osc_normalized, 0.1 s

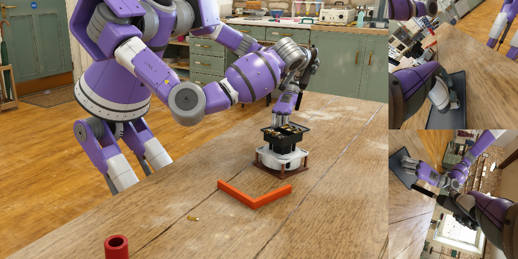R 538 220 994, 59 70 -39, -74 67 8, 0, tips 64 97 79, 21 34 79, 6 30 68, -11 29 66. L 393 275 757, 0 -3 -100, -5 100 -3, 6, tips 18 -32 105, 18 -62 107, 7 -44 73, -10 -40 65. Base. Camera 883 -948 1254, -53 77 -36, 82 57 0

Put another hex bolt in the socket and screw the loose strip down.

[0.000, 0.000, 0.000, 0.000, 0.000, 0.000, 1.00, 0.000, 0.000, 0.000, 0.000, 0.000, 0.000, 0.000, 0.000, 0.000, 0.000, 0.000, 0.000, 0.000, 0.000, 0.000, 0.000, 0.000, 0.000, 0.99, 0.000, -0.006, -0.005, -0.004, 0.007, -0.005, 0.000, 0.000, -0.009, 0.000, 0.000, -0.008, 0.000, 0.000, 0.000]
